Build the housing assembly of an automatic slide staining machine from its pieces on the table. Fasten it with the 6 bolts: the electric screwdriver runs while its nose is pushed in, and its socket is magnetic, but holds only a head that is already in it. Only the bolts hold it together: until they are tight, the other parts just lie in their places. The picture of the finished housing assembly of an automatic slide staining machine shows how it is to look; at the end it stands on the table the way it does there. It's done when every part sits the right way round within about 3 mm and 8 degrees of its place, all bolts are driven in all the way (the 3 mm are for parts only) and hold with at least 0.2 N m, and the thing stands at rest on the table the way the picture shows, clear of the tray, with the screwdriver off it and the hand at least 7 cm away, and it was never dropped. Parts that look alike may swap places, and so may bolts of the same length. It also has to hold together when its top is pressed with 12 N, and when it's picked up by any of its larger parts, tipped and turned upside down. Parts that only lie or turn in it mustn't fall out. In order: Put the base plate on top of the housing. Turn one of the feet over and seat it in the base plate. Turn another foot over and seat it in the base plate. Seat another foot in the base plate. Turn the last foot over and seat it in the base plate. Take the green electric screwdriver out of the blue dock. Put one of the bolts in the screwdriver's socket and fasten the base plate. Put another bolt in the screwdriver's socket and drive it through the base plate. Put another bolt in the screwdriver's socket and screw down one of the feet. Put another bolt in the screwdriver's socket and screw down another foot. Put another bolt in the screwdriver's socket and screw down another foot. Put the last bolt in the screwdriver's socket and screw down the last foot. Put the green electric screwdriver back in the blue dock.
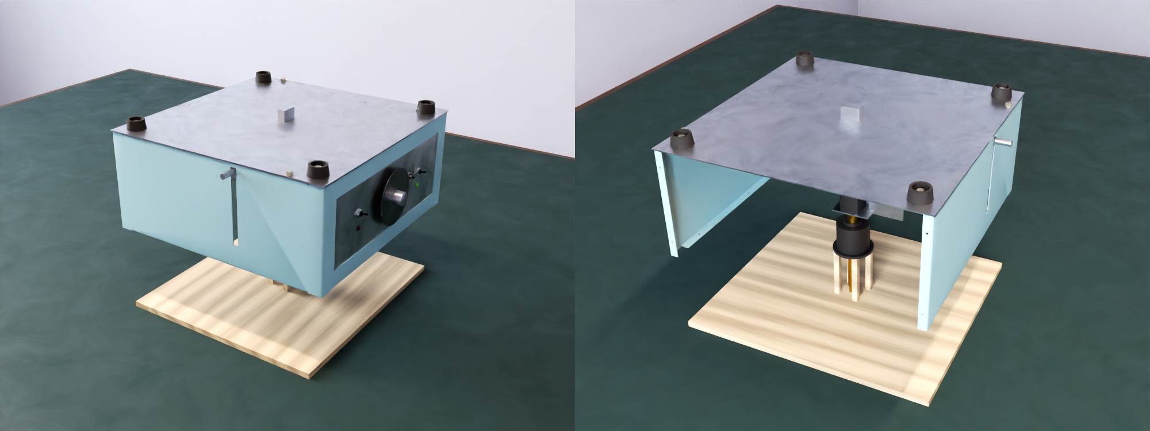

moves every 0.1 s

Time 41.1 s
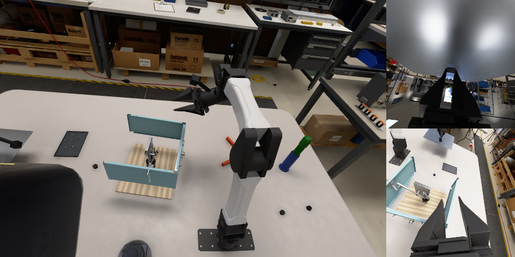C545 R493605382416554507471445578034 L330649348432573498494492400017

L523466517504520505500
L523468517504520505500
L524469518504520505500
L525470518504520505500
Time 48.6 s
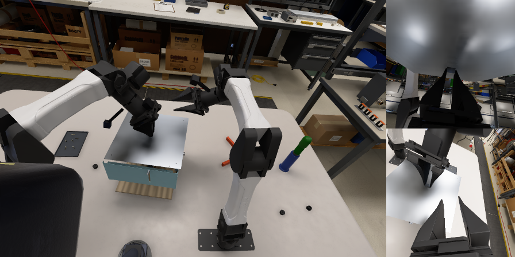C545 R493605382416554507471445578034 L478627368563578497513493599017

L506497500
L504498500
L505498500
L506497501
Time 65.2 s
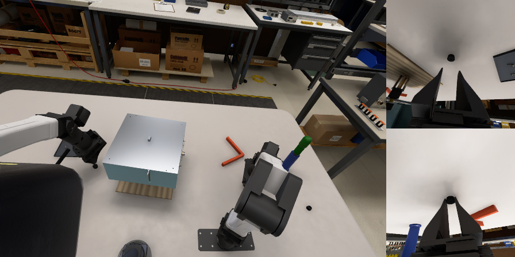C545 R580681353510592539401504517019 L417672364523593529430495572034

hold
R500500500500500500496
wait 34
L500499501
R500497500 L502494501501498498500
R500492500 L503486501502496494500
R496483501500499501500 L507474501504493489500
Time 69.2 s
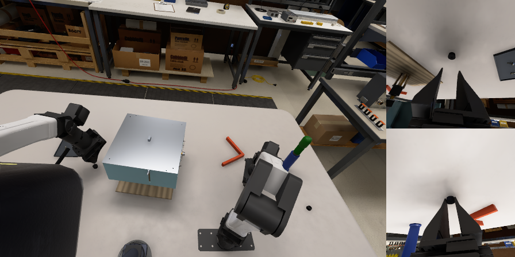C545 R580680353510592539402504517018 L417670365525592530429496570034

R490474503500497504500 L512462501506490483500
R479466504501496507500 L517453503508488479500
R469462505503495511500 L520450504509488477500
R461460507504494514500 L522449505510490476500
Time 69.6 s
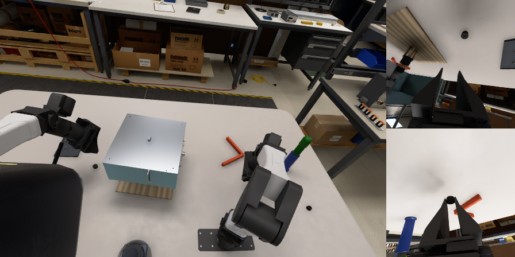C545 R575670354504592540401498513018 L422656366538582542421506561034

R456460509504494515500 L524448506511492475500
R453460510504496516500 L527448507512494475500
R450461510505497517500 L530448507513496475500
R449463510505498519500 L532449506513498475500
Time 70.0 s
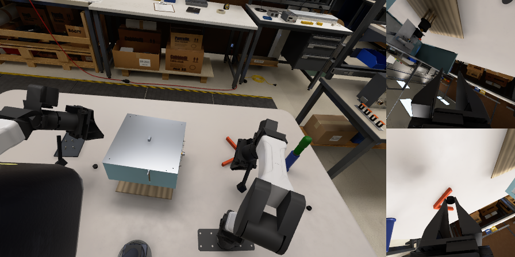C545 R557653357480587544403475505018 L432634369557555561420523555034

R449465509504498520500 L535450503513501475500
R449465508503499521500 L536450499513503475500
R448466507502499521500 L537451495514505475500
R448467507501499522500 L537452491513507475500
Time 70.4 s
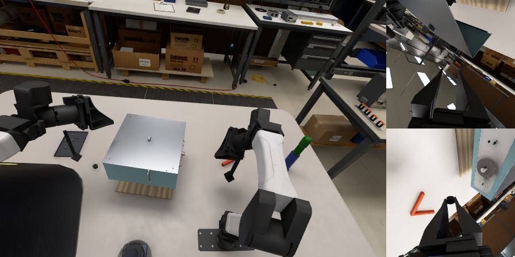C545 R537641360457577547413451502018 L445616370571523566431536562034

R448467507500498523500 L537453487512510475500
R447466507498498524500 L535457482511511477500
R447466506496497524500 L531463478510511479500
R446465505494497524500 L523472479508510483500
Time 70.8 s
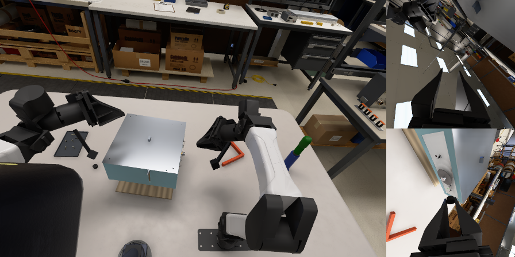C545 R517628362435562543432427503018 L459600365581490558451542576034

R445464504493496524500 L515480482505508488500
R445465501491495524500 L508488489503504493500
R446466499489493524500
R447467496487492524500
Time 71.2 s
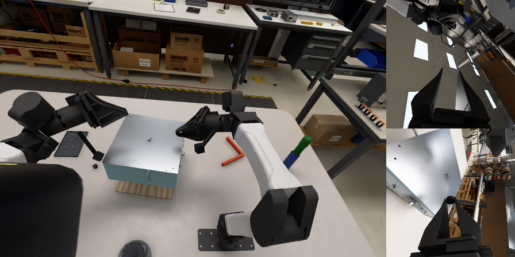C545 R500617362418546534454412508018 L463595361583478551461543582034

R447467494485491525500
R449469492484490524500
R451471492483489522500
R456474492484490520500
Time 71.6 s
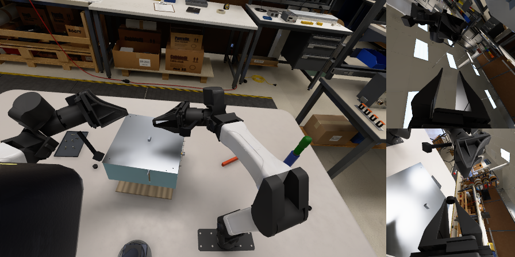C545 R480605360404524517480405523018 L463595361583478551461543582034

R464476493485492518500
R475482495488494514500
R485488497492496509500
R492494499496498505500
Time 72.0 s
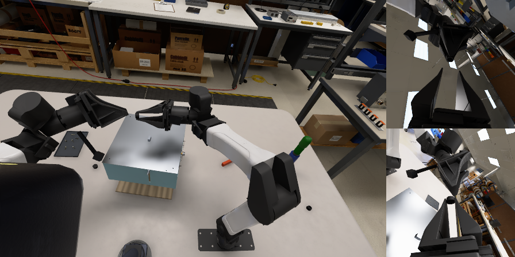C545 R468597357400506505497408539018 L463595361583478551461543582034

R497497499
hold
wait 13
L502500499
L504500499
